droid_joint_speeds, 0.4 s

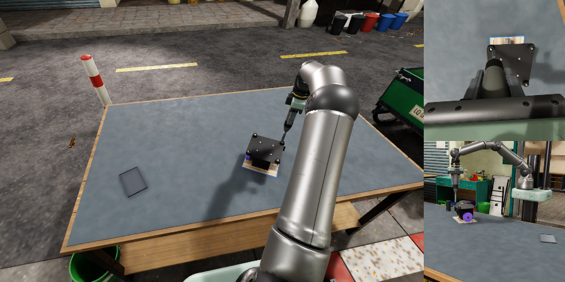R joints 35 52 9 58 -6 71 -87, 625 -331 278, 2 3 -100, -87 50 0, 35. Torso joints 587. Base. Camera 12 135 841, 69 -13 -71, -18 -98 0

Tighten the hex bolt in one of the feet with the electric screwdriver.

[0.04, -0.02, 0.00, 0.03, 0.00, -0.02, -0.03, 0.76, 0.000, 0.000, 0.000, 0.000]
